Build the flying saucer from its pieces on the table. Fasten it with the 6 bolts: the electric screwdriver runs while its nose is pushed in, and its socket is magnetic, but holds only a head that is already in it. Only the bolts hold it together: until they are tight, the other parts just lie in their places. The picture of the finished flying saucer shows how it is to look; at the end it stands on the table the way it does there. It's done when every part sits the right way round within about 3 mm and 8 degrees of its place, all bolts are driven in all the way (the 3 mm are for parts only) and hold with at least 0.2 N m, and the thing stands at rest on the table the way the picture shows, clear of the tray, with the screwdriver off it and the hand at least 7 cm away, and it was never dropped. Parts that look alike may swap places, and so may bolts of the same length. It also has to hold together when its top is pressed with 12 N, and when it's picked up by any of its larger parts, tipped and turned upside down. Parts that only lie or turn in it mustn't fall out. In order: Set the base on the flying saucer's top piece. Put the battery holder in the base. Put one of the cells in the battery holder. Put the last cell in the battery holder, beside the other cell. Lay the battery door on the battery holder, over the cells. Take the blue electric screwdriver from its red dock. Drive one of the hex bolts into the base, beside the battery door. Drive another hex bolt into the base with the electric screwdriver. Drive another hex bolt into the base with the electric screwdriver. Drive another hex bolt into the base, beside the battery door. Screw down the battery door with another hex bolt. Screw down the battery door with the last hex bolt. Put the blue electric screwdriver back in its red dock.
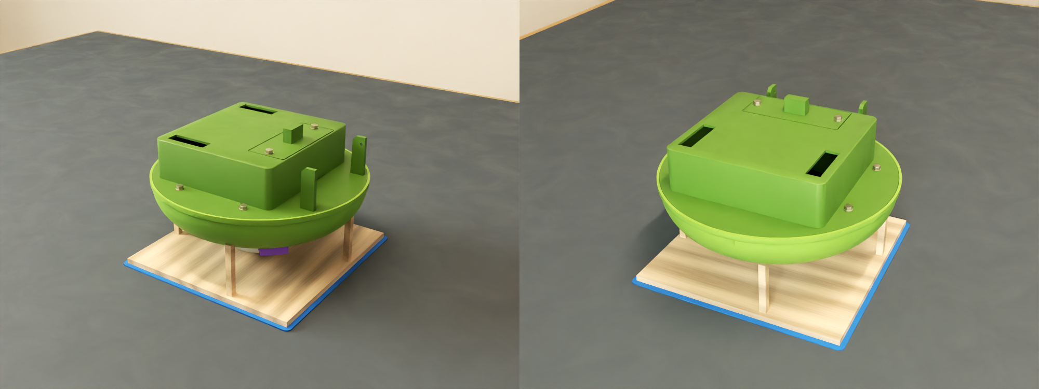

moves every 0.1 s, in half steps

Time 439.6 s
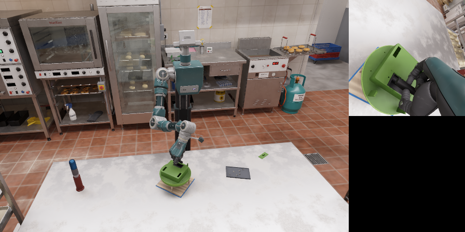C530 R496734519492598517445510417002t518534606i518559607m507545563r490543556l479542551e463711593

R504514502
hold
hold
R503500503
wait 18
R500500503501498502500
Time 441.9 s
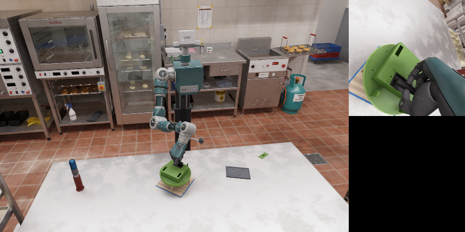C530 R496736519492598517445510417002t518535606i518559607m507545563r490543556l479542551e463711593

R500504503
R498506501
R500508503
R500508503
R501510502
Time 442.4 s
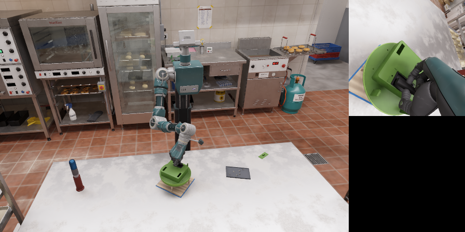C530 R495738519492598518445510417002t518535606i518559607m507545563r490543556l479542551e463712594

R501510502
R503508503
R504504502
R504502502
R506502501
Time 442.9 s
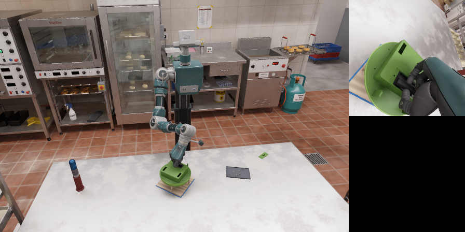C530 R496740519492598517445510417002t518535606i518559607m507545563r490543556l479542551e463712594

hold
hold
Rt500503499i500498500
Rt500501500i500499500
Rt500499500i500501500
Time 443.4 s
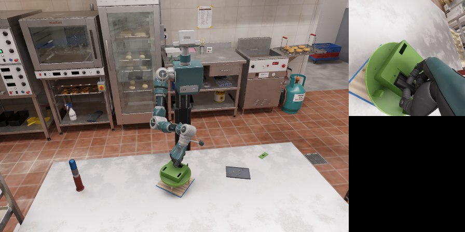C530 R496740519492598517445510417000t518536605i519557606m507545563r490543556l479542551e464712594

Rt500498500
Rt500497500i500503500
Rt500497501
Rt500498500
R501500502i499502500
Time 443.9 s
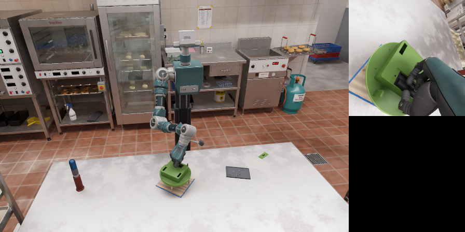C530 R496740519492598517445510417003t518533606i519559606m507545563r490543556l479542551e464712594

hold
R501500502501500502500t500498500i499505501
hold
Ri499505501
hold
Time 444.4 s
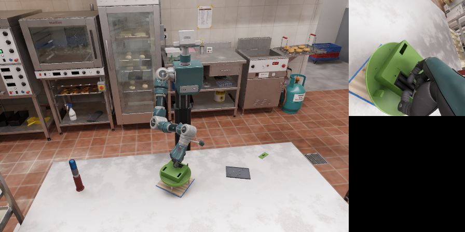C530 R496740519491598518445510417007t518531605i518563606m507545563r490543556l479542551e464712594

R501496502
R501492502
R498486504i500500501m500500501r500500501
R492480506t500499501m500499505r500499502l500498504
R485478513m500499506r500498506l500499503
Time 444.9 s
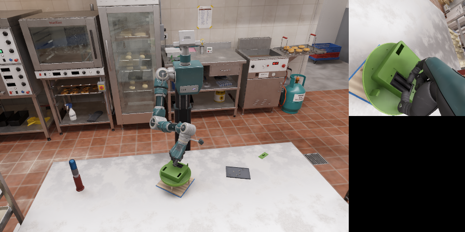C530 R495737519491598518445510417008t518531606i518564607m507544566r490542557l479540553e463711594

R478480518m500500506r500499505l500499505
R475486520t500499500m499500506r500499506l500499505
R477490519m499500505r500499505
R485494513m500500504
R492498509m500500502l500500501
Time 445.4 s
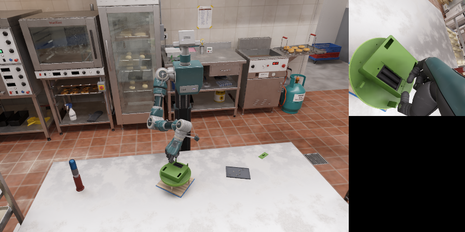C530 R489734523491598518445510417009t518530606i518564607m506543574r490540566l479539559e458713596

R498500507
hold
R501498502
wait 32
R501494502
R501486502
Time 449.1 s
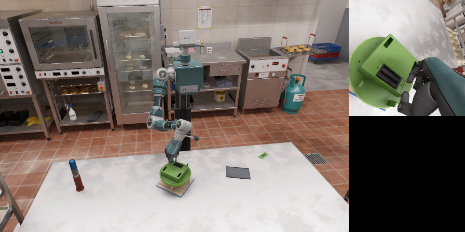C530 R489734523491598518445510417009t518530606i518564607m506543574r490540566l479539559e458713596

R501480502
R503482503
R503486503
hold
hold
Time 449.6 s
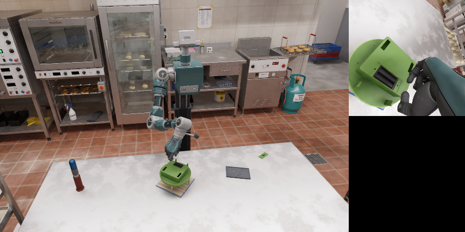C530 R489730523491598518445510417009t518530606i518564607m506543574r490540566l479539559e458712595

hold
hold
B500501503
B501504512
B502508526
B503513542
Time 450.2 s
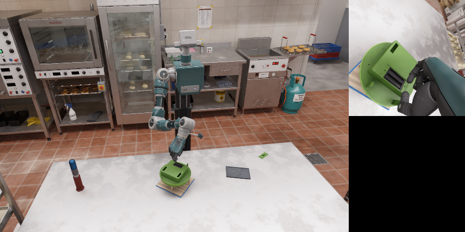C530 R498731522490598518449510414009t518530606i518564607m506543574r490540566l479539559e462712593

B503518555
B504521565
B504523572
B504524576
B504524576
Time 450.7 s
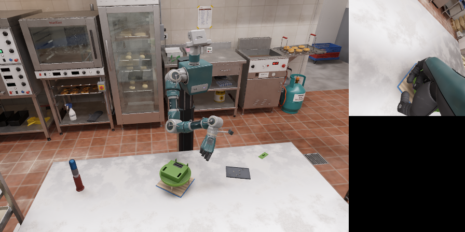C530 R545731523486598515472510405009t518530606i518564607m506543574r490540566l479539559e491712584

B504523573
B503521567
B503519558
B503515547
B502510533
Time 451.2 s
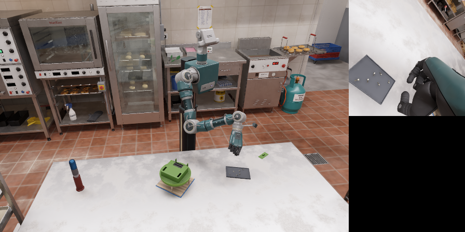C530 R585730534483598511493510401009t518530606i518564607m506543574r490540566l479539559e521712581

B501505518
hold
hold
hold
hold
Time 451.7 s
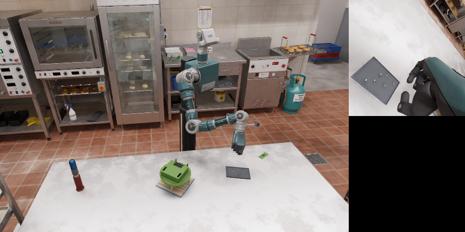C530 R587731535483598511495510401009t518530606i518564607m506543574r490540566l479539559e524712582

hold
hold
hold
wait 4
R505500506499496498500
R517500514500490497500
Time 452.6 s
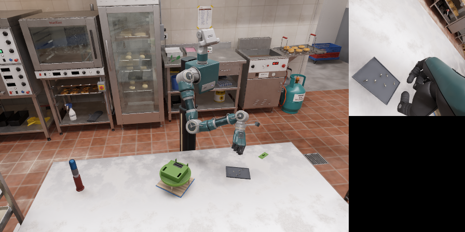C530 R588731535483598511495510401009t518530606i518564607m506543574r490540566l479539559e524712582

R536502528499482496500
R560504541498476494500t500503499i500498499m500500499r500500499l500500499
R575506550496472493500t500505499i500496499m500500497r500500497l501500497
R582508549498472491500
R582510549498474491500t500503499i500497499m500500497r500500497l501500497
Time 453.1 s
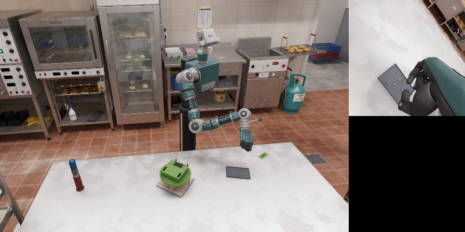C530 R601732544486599506515508401005t518533605i518562607m506543572r490540564l479539557e530713585

R579512552498474491500t500502499i500498499m500500497r500500497l500500498
R577514553498474491500i500498500m500500497l500500498e531498516
R579520554498476491500t500497502i500502502m500500505r500500502l500500502
R580524553498476491500l500499503
R579532554499476493500r500499503
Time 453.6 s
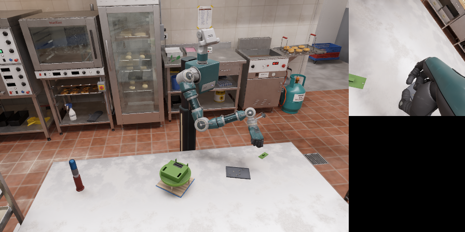C530 R624737558492600502539505408004t518533606i518562608m506543573r491540563l479539557e539713591

R576538551499476493500r500500502l500500502
R572546547498476491500r500500502
R563554542498476491500e520500515
R551562533499478493500l500500501e510496500
R535560523498484494500e504492489
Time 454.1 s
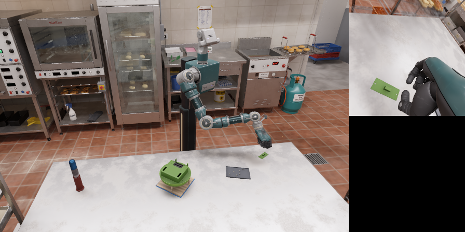C530 R642750569498600500558502418006t518532607i518562608m506543574r491540566l479539559e546713595

R520548515499488496500
R509530508
R502514506500496497500
R500504503
hold
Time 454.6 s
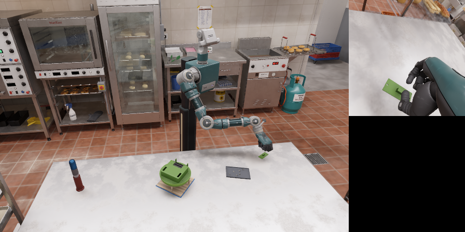C530 R645757571500600500563500422006t518532607i518562608m506543574r491540566l479539559e546712595

hold
hold
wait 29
R499510498
R496526495500502500500
R495536494
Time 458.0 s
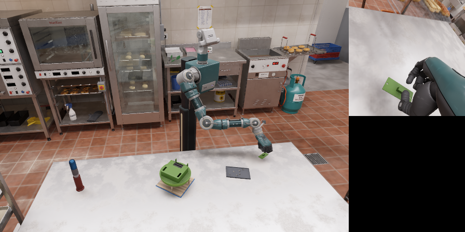C530 R645761570500600500562500422006t518532607i518562608m506543574r491540566l479539559e545713595

R496536495
R499532498
R498528501e503496495
R498518501
R499508498
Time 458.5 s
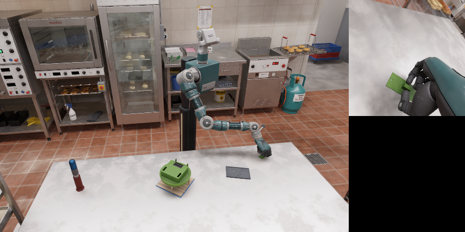C530 R644768569500600500562500422006t518532607i518562608m506543574r491540566l479539559e545713595

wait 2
R500498503
hold
R500502503
hold
R500502503
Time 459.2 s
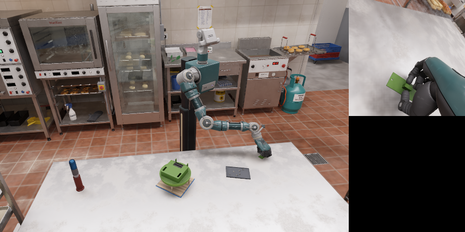C530 R645768569500600500562500422006t518532607i518562608m506543574r491540566l479539559e545713595

R498502501t500501500i500499500
Rt500503499i500497499m500500499r499501499l500500499
R498502501t500504498i500496498m500500497r500500497l500500497
R500504503
Rt500503499i500498499m500500497r500500497l501500497
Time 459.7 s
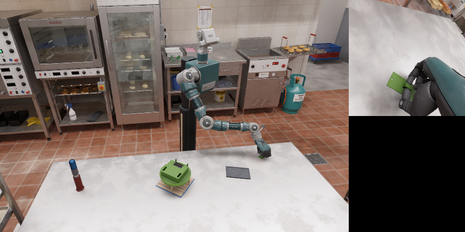C530 R645769569500600500562500422000t518536605i519559606m506543572r490540563l479539557e545713595

R500502503m500500497r500500497l501501498
Rm500500497r500500497l500501498
Ri500499500m500500497r500500497l500501498
Rt500501500i500498500m500500497r500501498
Rm500500497l500501498
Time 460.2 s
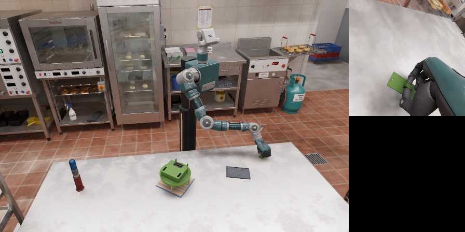C530 R645769569501600500562500422000t518537605i519558606m506543567r490540559l479540554e545713595

Rt500502500r500501499
Rm500501498r499501499
Ri500498500
Rr499501499
Rr500501499
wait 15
R500498503
R500480503
R493458501498502501500t500503499i500497499
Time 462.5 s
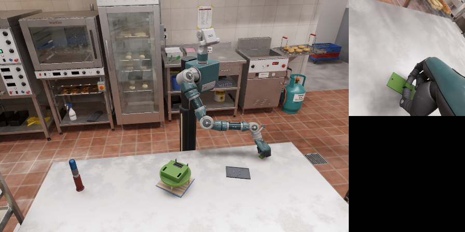C530 R644767569500600500562500422000t518537605i519557607m506544564r490542557l479541552e545713595

R478434495498510501500
R459424488497516500500t501503499
R438428478499522498500
R422440471497526500500
R411454467497526500500e440510477
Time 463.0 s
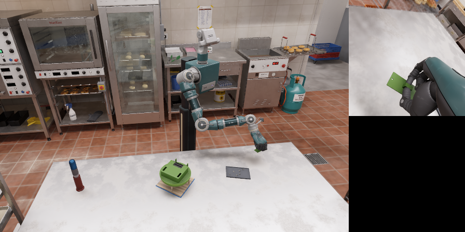C530 R632750565501600498550498413000t518538605i519557607m506544564r490542557l479541552e536715592

R405464467497524500500
R402468466497522500500
R401470468497522500500
R401476468496522501500
R400480466496522501500e427498490
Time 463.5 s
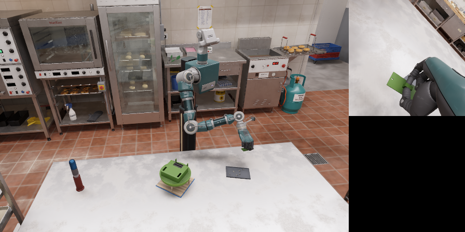C530 R607742555502600495531495405000t518538605i519557607m506544564r490542557l479541552e518717588

R398482467497522500500
R398482467497522500500
R398482470497522500500
R399482469497522500500t500502499e422488497
R398488467497520500500
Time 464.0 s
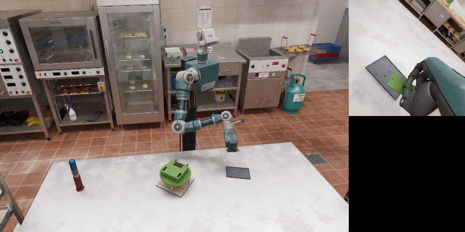C530 R580738546502600492512492401000t518538605i519557607m506544564r490542557l479541552e498716587

R397490466497520500500
R398492467497522500500
R398492467497522500500e421474505
R400494466496520501500
R400494466496520501500
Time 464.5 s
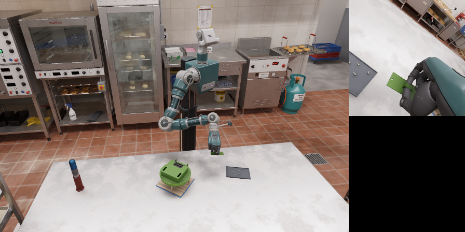C530 R553736537501599489493490401000t518538605i519557607m506544564r490542557l479541552e476710589

R400494466497522500500
R401494465497522500500e431460513
R401494465497522500500
R402494466497522500500
R399496469497524500500
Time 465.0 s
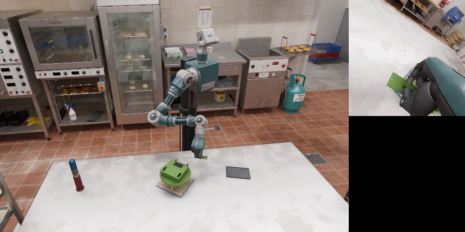C530 R527735527500599487474488404000t518538605i519557607m506544564r490542557l479541552e459700593

R398496467496524501500e445460522
R398494467494526499500
R400492466496528498500
R412494472496528498500
R430502478496526501500e486492511
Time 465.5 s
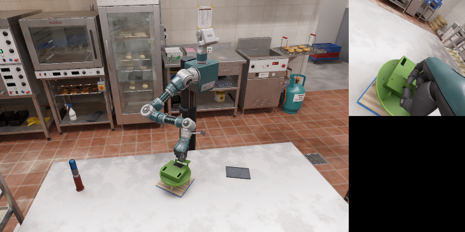C530 R501733518498599484452485413000t518538605i519557607m506544564r490542557l479541552e449693599

R461516488498516501500
R483522496498508501500
hold
R500504503
hold
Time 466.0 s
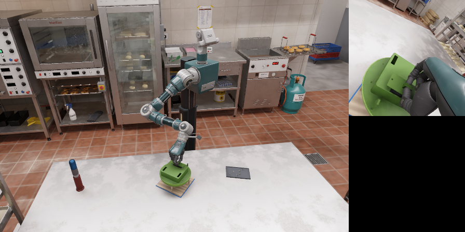C530 R496737516496599484445484418000t518538605i519557607m506544564r490542557l479541552e448694600

hold
Ri501497498
hold
hold
Ri500497499
hold
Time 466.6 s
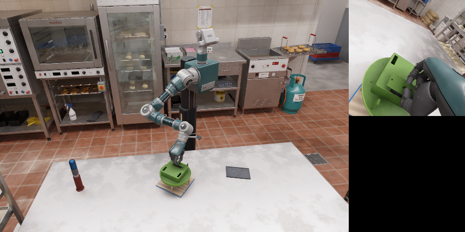C530 R496737516496599484445484418000t518538605i519557607m506544564r490542557l479541552e448694600

hold
hold
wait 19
Ri501497498
hold
hold
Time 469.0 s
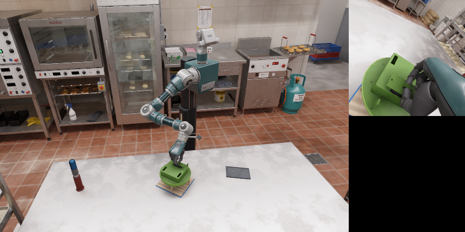C530 R496737516496599484445484418000t518537605i519557607m506544564r490542557l479541552e448694600

Rt500502500
hold
hold
R500500500497498500500t500503499
R500504500
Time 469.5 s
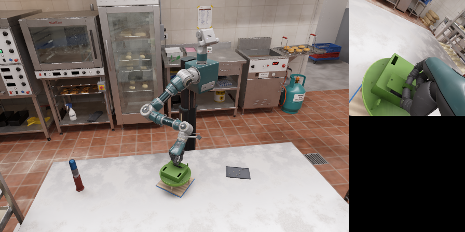C530 R496737516496598483446483417000t518537606i519557607m506544564r490542557l479541552e448694601

R498508501
R500508503
R500506503
hold
hold
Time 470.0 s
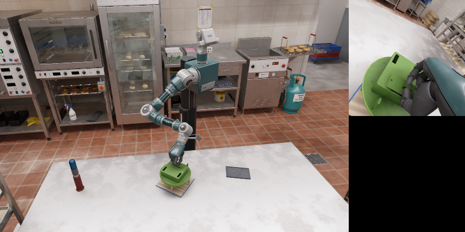C530 R495739516496598482446483417000t517537606i519557607m506544564r490542557l479541552e448694601

hold
R500500503
R498500504
R495498507
R495498507t501503499
R498500504503502503500i500497499
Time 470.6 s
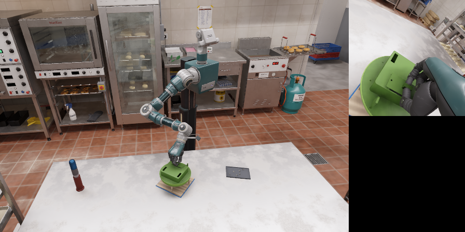C530 R494739516496598482446483417000t518538606i519556606m506544564r490542557l479541552e448694602

R501502502505502509500t500503498i500498500
R503502503506500511500
Ri500497499
R504500505
R506500508
